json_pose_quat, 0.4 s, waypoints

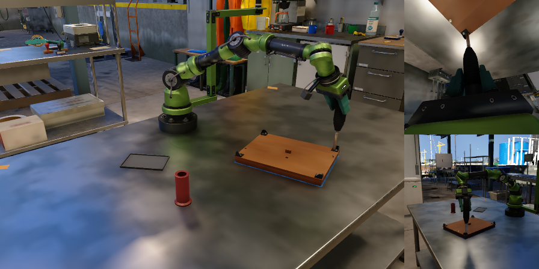R 582 246 182, 10 55 -83, -99 17 -1, 37. Camera 1079 -730 534, -71 57 -40, 63 78 -2
{"arm": {"position": [0.582, 0.246, 0.182], "rotation": [0.223, -0.619, 0.730, 0.185], "gripper": 0.037}}

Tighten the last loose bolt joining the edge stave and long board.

{"arm": {"position": [0.582, 0.247, 0.180], "rotation": [0.222, -0.625, 0.725, 0.187], "gripper": 0.028}}
